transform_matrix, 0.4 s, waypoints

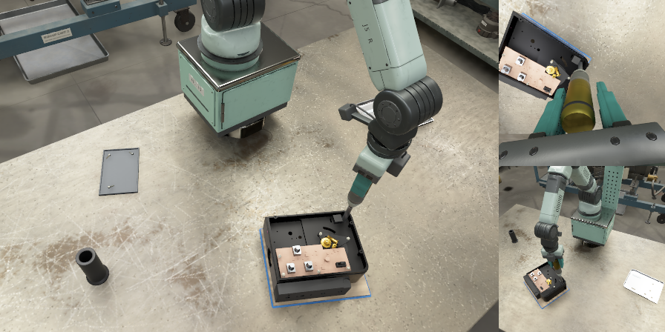R 474 -19 237, -2 9 -100, -28 95 9, 42. Camera 662 -489 829, -46 40 -80, 57 82 8
matrix: -0.959 -0.284 -0.022 0.474 -0.285 0.955 0.088 -0.019 -0.004 0.091 -0.996 0.237; gripper: 0.042

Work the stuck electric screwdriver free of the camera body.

matrix: -0.964 -0.263 -0.029 0.474 -0.265 0.960 0.086 -0.019 0.005 0.090 -0.996 0.220
